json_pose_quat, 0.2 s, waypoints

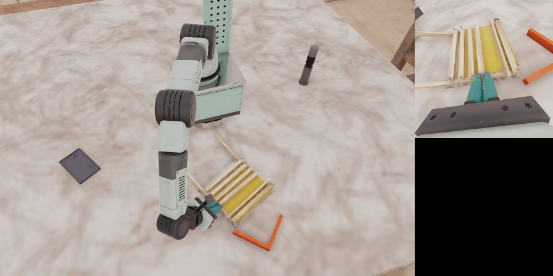R 467 -109 40, -33 71 -63, 91 42 0, 8. Camera 901 -280 1010, -59 19 -78, 30 95 0
{"arm": {"position": [0.467, -0.109, 0.040], "rotation": [0.365, -0.484, -0.761, -0.232], "gripper": 0.008}}

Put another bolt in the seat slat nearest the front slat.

{"arm": {"position": [0.467, -0.109, 0.041], "gripper": 0.021}}
